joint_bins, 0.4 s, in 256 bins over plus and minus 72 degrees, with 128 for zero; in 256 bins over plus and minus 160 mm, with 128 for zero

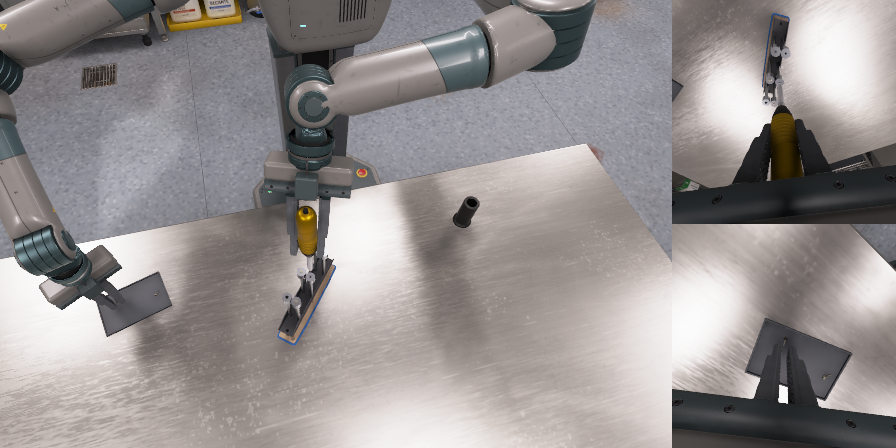R joints 68 74 -96 88 -95 63 165, 506 -596 29, 0 1 -100, -49 87 1, 10. L joints 101 0 -98 94 -104 75 -102, 611 -168 299, 39 -14 -91, 34 94 0, 33. Torso joints 749. Camera 922 -217 922, -48 15 -87, 25 97 3

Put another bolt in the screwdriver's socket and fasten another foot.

127 127 128 127 128 126 127 19 128 128 128 128 128 128 128 1 128
